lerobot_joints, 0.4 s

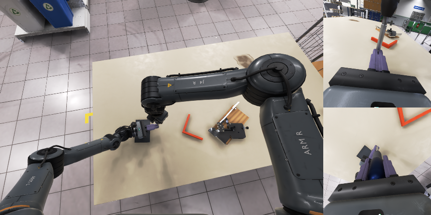R joints 92 4 -110 96 -71 -1 39, 407 22 220, 1 -1 -100, -60 -80 0, 35. L joints 33 34 -99 69 23 40 -133, 405 31 56, 25 -96 -10, -97 -26 0, 2. Torso joints 518. Base. Head 0 69. Camera 216 0 865, 36 0 -93, 0 -100 0
{"right_j1.pos": 92.4, "right_j2.pos": 4.2, "right_j3.pos": -110.2, "right_j4.pos": 96.3, "right_j5.pos": -70.5, "right_j6.pos": -0.5, "right_j7.pos": 38.9, "right_grip.pos": 37, "left_j1.pos": 33.2, "left_j2.pos": 33.8, "left_j3.pos": -98.8, "left_j4.pos": 68.8, "left_j5.pos": 22.9, "left_j6.pos": 40.3, "left_j7.pos": -133.1, "left_grip.pos": 2, "t1.pos": 517.6, "forward.pos": 0.0, "left.pos": 0.0, "turn_left.pos": 0.0, "pan.pos": 0.0, "tilt.pos": 68.8}

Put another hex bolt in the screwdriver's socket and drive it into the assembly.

{"right_j1.pos": 91.3, "right_j2.pos": 3.7, "right_j3.pos": -110.5, "right_j4.pos": 94.2, "right_j5.pos": -70.3, "right_j6.pos": -0.4, "right_j7.pos": 54.6, "right_grip.pos": 0, "left_j1.pos": 32.5, "left_j2.pos": 32.5, "left_j3.pos": -98.4, "left_j4.pos": 66.3, "left_j5.pos": 23.4, "left_j6.pos": 41.5, "left_j7.pos": -132.8, "left_grip.pos": 5, "t1.pos": 525.7, "forward.pos": 0.0, "left.pos": 0.0, "turn_left.pos": 0.0, "pan.pos": 0.1, "tilt.pos": 68.8}
